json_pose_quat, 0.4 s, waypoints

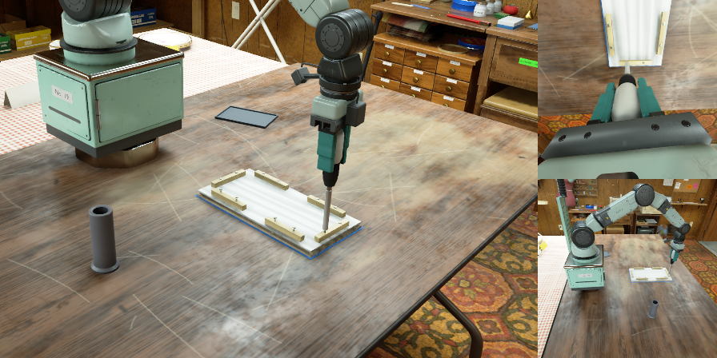R 591 27 176, 0 0 -100, -12 99 0, 35. Camera 1155 -823 655, -57 68 -46, 75 66 5
{"arm": {"position": [0.591, 0.027, 0.176], "rotation": [0.002, -0.060, 0.998, -0.002], "gripper": 0.035}}

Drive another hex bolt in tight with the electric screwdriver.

{"arm": {"position": [0.590, 0.026, 0.170], "rotation": [-0.001, -0.060, 0.998, -0.003], "gripper": 0.025}}
